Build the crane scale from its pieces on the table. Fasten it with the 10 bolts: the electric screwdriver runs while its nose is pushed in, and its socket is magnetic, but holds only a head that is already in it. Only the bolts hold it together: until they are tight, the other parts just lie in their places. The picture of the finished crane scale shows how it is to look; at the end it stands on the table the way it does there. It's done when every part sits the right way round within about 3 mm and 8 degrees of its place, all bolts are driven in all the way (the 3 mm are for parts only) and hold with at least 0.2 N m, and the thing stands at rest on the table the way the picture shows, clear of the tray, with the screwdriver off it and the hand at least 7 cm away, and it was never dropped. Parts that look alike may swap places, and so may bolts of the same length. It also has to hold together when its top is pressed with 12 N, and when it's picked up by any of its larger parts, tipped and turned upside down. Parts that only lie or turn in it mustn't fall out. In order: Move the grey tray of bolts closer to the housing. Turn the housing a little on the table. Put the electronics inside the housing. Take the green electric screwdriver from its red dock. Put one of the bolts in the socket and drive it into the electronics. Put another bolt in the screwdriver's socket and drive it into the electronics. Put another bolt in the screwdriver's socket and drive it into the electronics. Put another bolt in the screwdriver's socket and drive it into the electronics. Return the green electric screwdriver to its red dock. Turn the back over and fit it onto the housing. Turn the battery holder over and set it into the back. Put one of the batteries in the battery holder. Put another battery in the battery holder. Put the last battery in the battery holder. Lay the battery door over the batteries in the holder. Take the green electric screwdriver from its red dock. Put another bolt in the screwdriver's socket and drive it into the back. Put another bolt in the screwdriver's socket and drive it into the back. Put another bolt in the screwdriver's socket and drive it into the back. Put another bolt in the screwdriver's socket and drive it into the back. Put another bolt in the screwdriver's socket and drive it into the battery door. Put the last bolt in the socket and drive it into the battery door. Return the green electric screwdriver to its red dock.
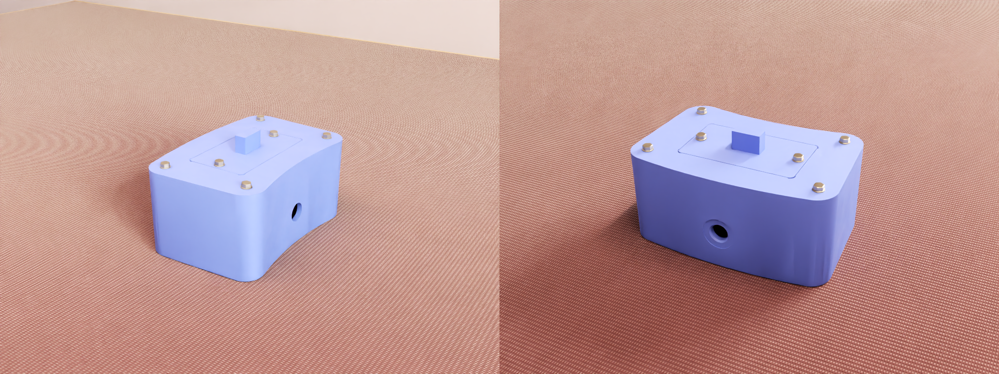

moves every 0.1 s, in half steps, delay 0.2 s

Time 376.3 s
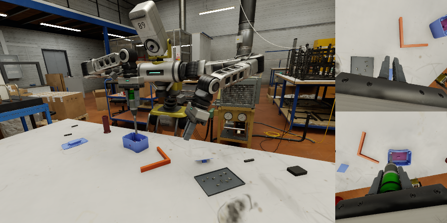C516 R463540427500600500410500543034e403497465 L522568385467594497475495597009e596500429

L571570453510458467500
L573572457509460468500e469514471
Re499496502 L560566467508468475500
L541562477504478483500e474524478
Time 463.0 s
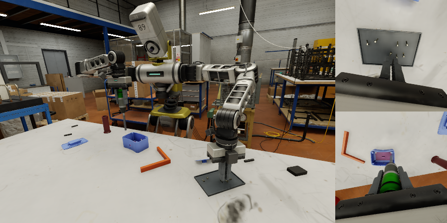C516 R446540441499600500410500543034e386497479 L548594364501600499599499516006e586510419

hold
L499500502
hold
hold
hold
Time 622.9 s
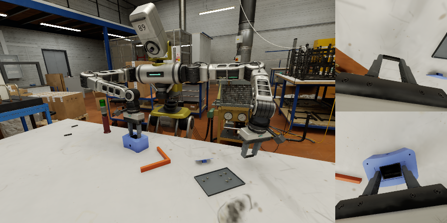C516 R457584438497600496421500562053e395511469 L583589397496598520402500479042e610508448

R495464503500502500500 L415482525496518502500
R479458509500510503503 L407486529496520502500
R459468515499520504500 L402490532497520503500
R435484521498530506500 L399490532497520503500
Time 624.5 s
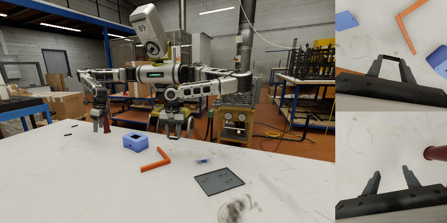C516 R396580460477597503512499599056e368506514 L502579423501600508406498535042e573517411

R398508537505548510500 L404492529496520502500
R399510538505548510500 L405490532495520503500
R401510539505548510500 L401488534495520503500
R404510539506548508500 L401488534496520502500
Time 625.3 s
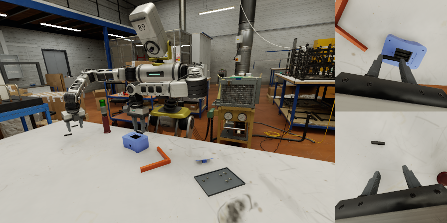C516 R353584476477593528574498567056e367507528 L461575435501600501420500560042e527518406

R438524526503528505500 L486510504
R461528522502518504500 L497506500
R478524513
R492516506
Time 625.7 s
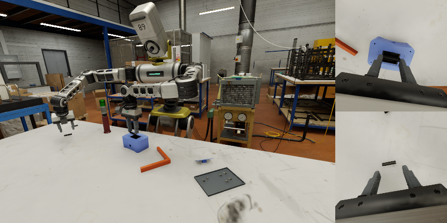C516 R339589482480591536587500549056e367510526 L456578437500600500421500562042e522519408

hold
R500500500500500500500
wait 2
R500500500
hold
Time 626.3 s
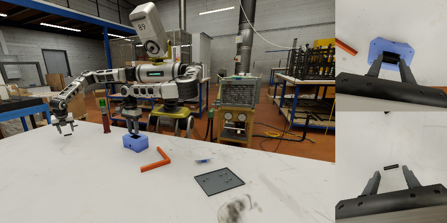C516 R338591483480591536588500548056e367510526 L456578437500600500421500562042e522519408

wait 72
L500502500502502501500
L500506500503500505500
L502508501506500508500
L502508501508500509500
L502510501508500509500
L500510500507498511500
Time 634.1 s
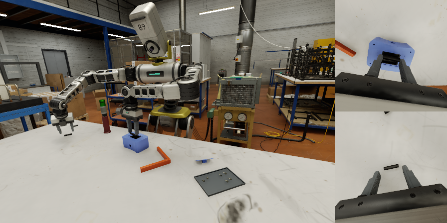C516 R338591483480591536588500548056e367510526 L456579437496600503422495562042e526521407

L497510500506498508500
L499508502505500504500
L500508500
L501506498
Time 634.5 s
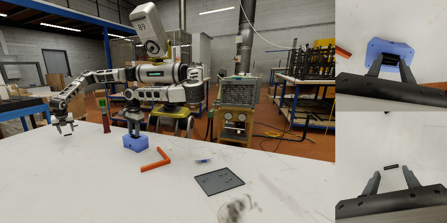C516 R338591483480591536588500548056e367510526 L456581437490599508422487561042e529524407

L503504497497500497500
L504504498494500495500
L501504498491500489500
L499504502489500485500
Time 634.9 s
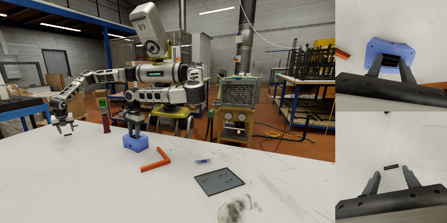C516 R338591483480591536588500548056e367510526 L457582437491599507422488561042e529524407

L499506502489500485500
L500508500
L501508498
hold
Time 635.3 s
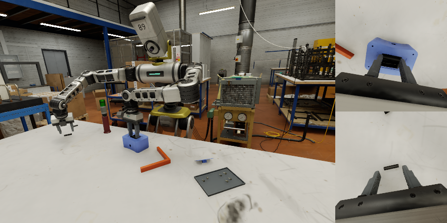C516 R338591483480591536588500548056e367510526 L457583437500600500422500562042e522523408

hold
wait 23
R500502500
R500506500
R499512502
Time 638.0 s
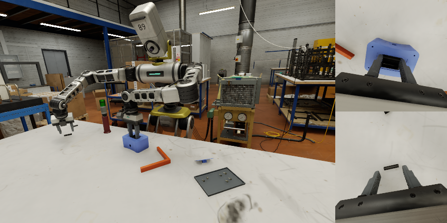C516 R338591483480591536588500548056e367510526 L457584437500600500421500562042e523523408

R499518504
R499520504500498500500
R498518506
R498514506
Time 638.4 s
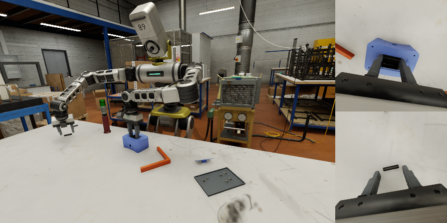C516 R338594484480591536587500549056e367511525 L457584437500600500421500562042e523523408

R497510503
hold
R500502500
R500500500500500500460
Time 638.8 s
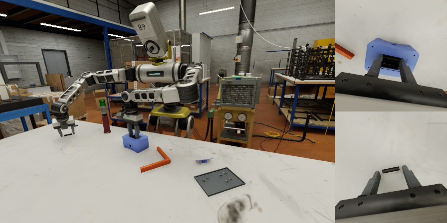C516 R337597484480591536587500549056e367512525 L457584437500600500421500562042e523523408

R500500500500500500460
R500500500500500500460
R500500500500500500490
R500500500500500500490
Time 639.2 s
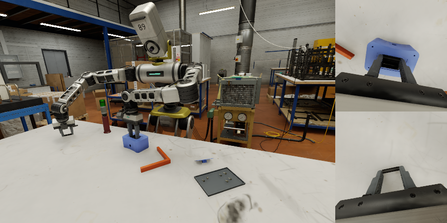C516 R337597484480591536587500549041e367512525 L457584437500600500421500562042e523523408

R500500500500500500490
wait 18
R500496500 L500500500500500500514
R500488500 L500500500500500500505
R501478498
R508464496498498499500
R521458491498492499500 L500498500
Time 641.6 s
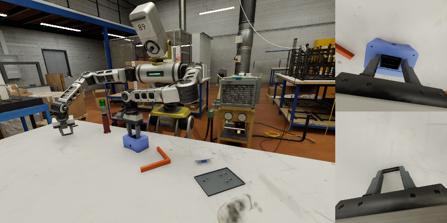C516 R337594484480591536587500549041e367511526 L457584437500600500421500562047e523523408

R541462482498480496500 L499492502
R563472475497468495500 L500482500
R580482468495460493500 L504468498
R589488466495458490500e500490500 L514458493500496500540
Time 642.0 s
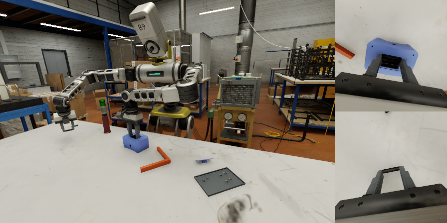C516 R346587481477592531579499561041e367509530 L457582437500600500421500562047e523522408

R595492463495456490500 L529462485500492500540
R596494461495456490500 L548476478500486500526
R596494461495454490500 L570492467501480498500
R595490460495454490500e500492469 L582502459501476498500
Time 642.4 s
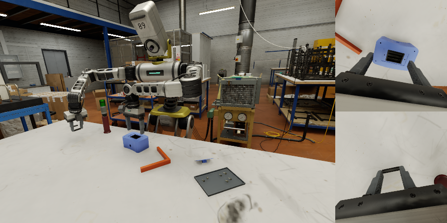C516 R365584473475595519556498583041e367508529 L463575434500600500418500557088e529518406

R595490463495456490500 L590508456500474500500
R595490463495456490500 L591510454498474499500
R598490462495456490500 L593512456500474497500
R598488462498456490500e508492441 L593510456500474500500
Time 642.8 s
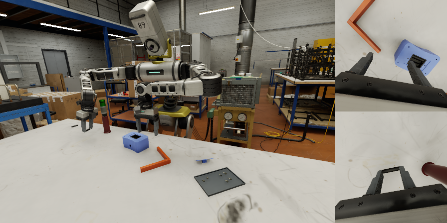C516 R386582464476597507525499597041e367507522 L481576425500600500409500541088e551517406

R599488464501454490500 L594510457500474500500e604496528
R599488466501454490500e518490429 L594510457500474500500
R598488468503456490500 L592510457501474498500
R598484465503456490500 L591506454500472500500
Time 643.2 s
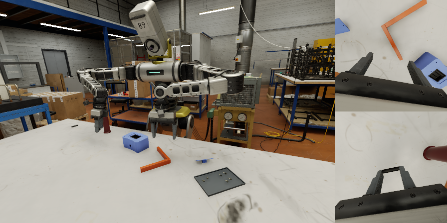C516 R407580457482598500491499600041e370506508 L501579415500600500403500522088e573516412

R601490465505456491500 L593510456500472500500
R601490465503454490500e542496420 L593508456498474499500e571496552
R599490466505454488500 L590508456498474499500
R597490467503456490500 L585510459501476498500
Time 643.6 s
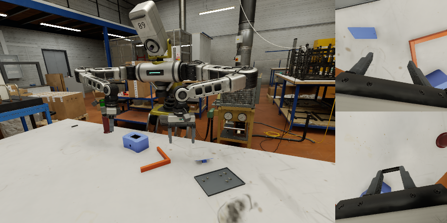C516 R429577449489599498459497591041e377504490 L521580406500600500400500502088e590513423

R596490464503456490500 L572516464500480500500
R591496467503458490500 L557528473500484500500
R580502474504464493500 L534532484501490498500
R562506482502472494500 L515526495
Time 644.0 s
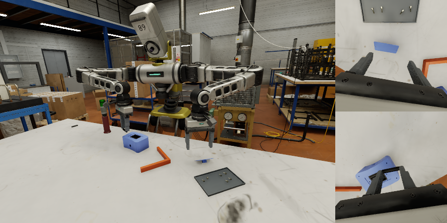C516 R449576442497600499432499573041e388505476 L537584398500600500401500487088e599512431

R537510490501482496500 L504516498
R515512495500492497500 L500506500
L499502502
R500502500
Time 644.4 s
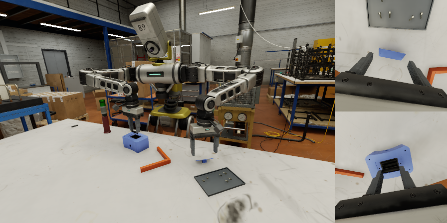C516 R458577439500600500422500562041e395508470 L539588397500600501401500485088e599513431

hold
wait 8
R500502500497500497500
R498506499495500493500
R498510499492500491500
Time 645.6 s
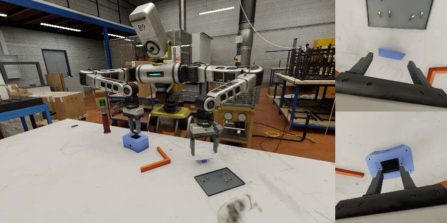C516 R458578439500600500422500562041e394508470 L539588397500600501401500485088e599513431

R500510500492498491500
R500510500492498491500
R501510498492500491500
R498510499495500493500
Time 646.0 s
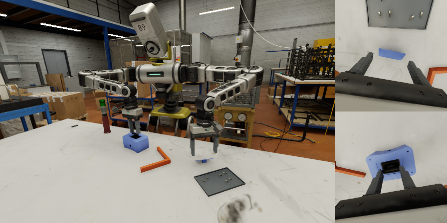C516 R458579439507600494421509561041e391510474 L539588397500600501401500485088e599513431

R500510500498500496500
R498510499
R497508500
R497504500502500504500
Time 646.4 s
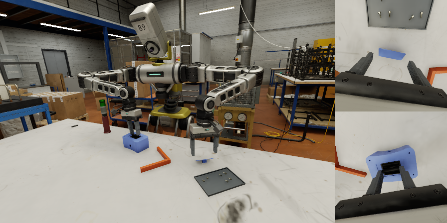C516 R458582439511599491422514561041e389512475 L539588397500600501401500485088e599513431

R499504502506500508500
R500504500510500513500
R498504499513500516500
R500506500510500513500
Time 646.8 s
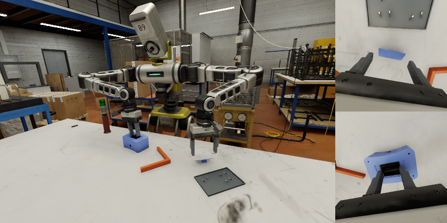C516 R458583439507600494422509561041e392512473 L539588397500600501401500485088e599513431

R500508500
R500508500
hold
hold
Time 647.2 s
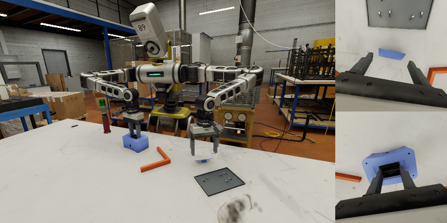C516 R458584439500600500421500562041e395512470 L539588397500600501401500485088e599513431

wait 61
R500502500500500500514
R500502500500500500505
hold
hold
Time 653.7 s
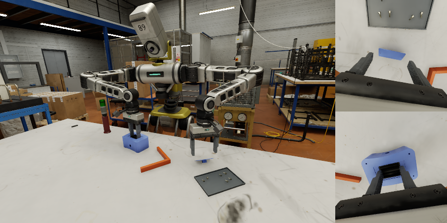C516 R458584439500600499421500562055e395512470 L539588397500600501401500485088e599513431

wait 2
R500500500
R500492500
R500482500
R496466499e495474503
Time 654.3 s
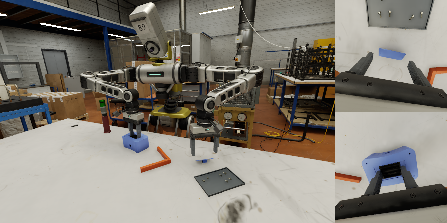C516 R458584439500600500421500562046e395511470 L539588397500600501401500485088e599513431

R487456497500502500509
R467458493499508502500
R445472487499516502500
R423484482499522502500
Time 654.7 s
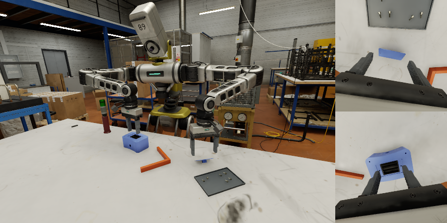C516 R454576438499600499423500563055e392506472 L539588397500600501401500485088e599513431

R410492479499526504500
R403496481499528504500
R401498484499528504500
R397500491499528504500
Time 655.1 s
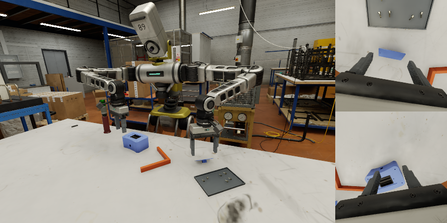C516 R436573434497600499436499576055e384504481 L539588397500600501401500485088e599513431

R398500497499528504500
R397502504497526503500
R396502508497526503500
R396500514499528504500
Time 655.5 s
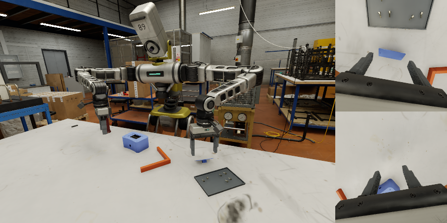C516 R414573433494600498453499588055e376504492 L539588397500600501401500485088e599513431

R395498518499528504500e477494554
R397496525497528503500
R399494529499528502500
R402496535499526502500
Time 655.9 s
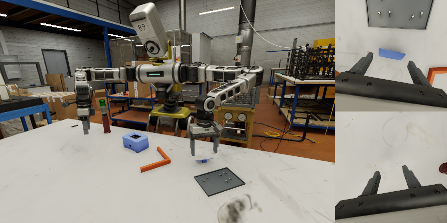C516 R392573437492600498472499596055e371504504 L539588397500600501401500485088e599513431

R404500539499526502500
R407500544499528502500
R410500550499528502500
R414502558499528502500
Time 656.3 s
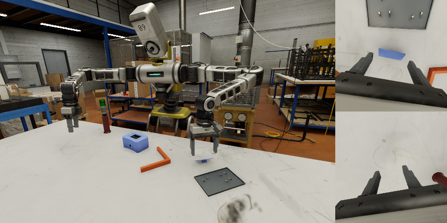C516 R371573446491600499492500600055e368505517 L539588397500600501401500485088e599513431

R417504563500526500500
R423504566498526499500e499500557
R426506568498528499500
R431506572498528499500
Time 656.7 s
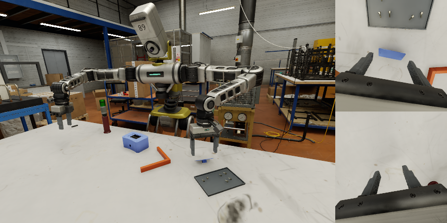C516 R353573459491600500512501599055e367506530 L539588397500600501401500485088e599513431

R435508579500526500500
R443510583498526499500
R447512587498526499500
R453514589498526499500
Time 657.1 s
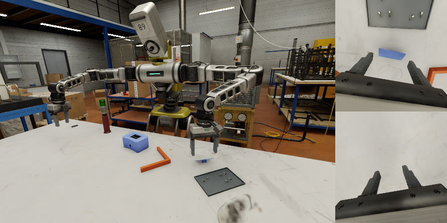C516 R339575476493600500531502595055e369507542 L539588397500600501401500485088e599512431

R458516590500526497500
R462518591500526497500
R468518593500526497500e520510551
R472520597498524496500
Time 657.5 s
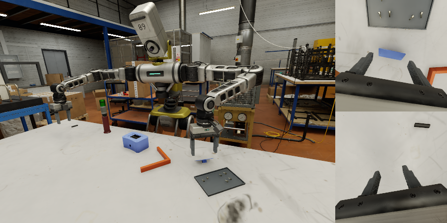C516 R330578495495600501549502587055e372508554 L539588397500600501401500485088e599512431

R476522596498524496500
R482524592498524496500e522506542
R490530583500522494500
R494536563500516497500
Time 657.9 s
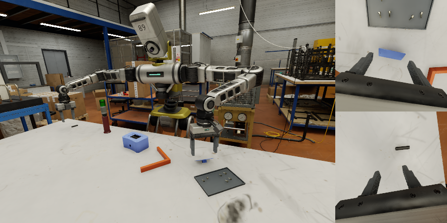C516 R325583515498600500564501577055e377510564 L539588397500600501401500485088e599513431

R498536540500512500500
R499530520500506500500
R499522507
hold
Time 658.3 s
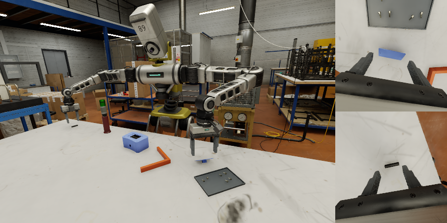C516 R324590525499600500571500570055e378510567 L539588397500600501401500485088e599514431

hold
hold
R500500500
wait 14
R501504498
R503510497
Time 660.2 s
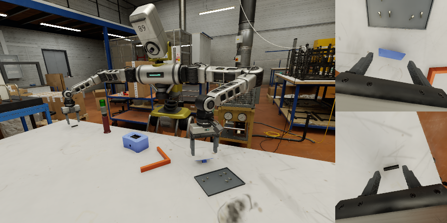C516 R324592526499600500571500570055e378510566 L539588397500600501401500485088e599514431

R504516495
R504522495500498500500
R503520500
R502514501
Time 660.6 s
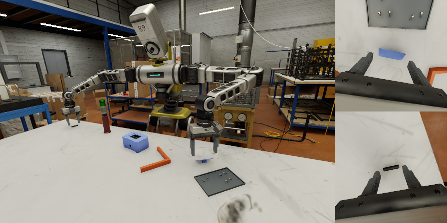C516 R325595525499600500571500571055e377510565 L539588397500600501401500485088e599514431

R500506500
hold
hold
R499500502500500500460
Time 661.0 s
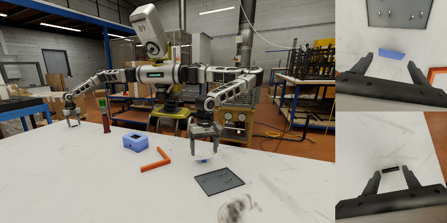C516 R325597525499600500570500571055e377510565 L539588397500600501401500485088e599514431

R500500500500500500460
R500500500500500500460
R500500500500500500490
R500500500500500500490
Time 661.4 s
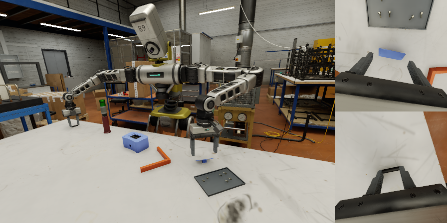C516 R325597525499600500570500571041e377510565 L539588397500600501401500485088e599514431

R500500500500500500490
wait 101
R500494500
R500486500
R501474496
R503462490501502498500
R508462472500506497500
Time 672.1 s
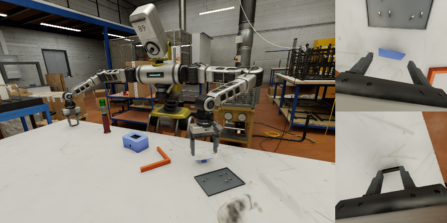C516 R325594524499600500570500571041e377510566 L539588397500600501401500485088e599514431

R514472449500512497500
R523484427501516498500
R530492412501518498500
R537498408501520498500
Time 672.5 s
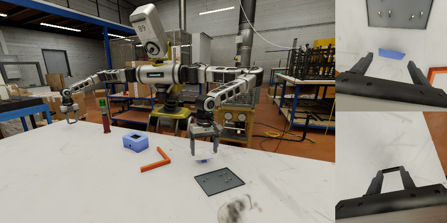C516 R328587515501600500576499565041e376510563 L539588397500600501401500485088e599514431

R537500408501520498500
R540498410501520498500
R544496411501520498500
R550496414501522498500
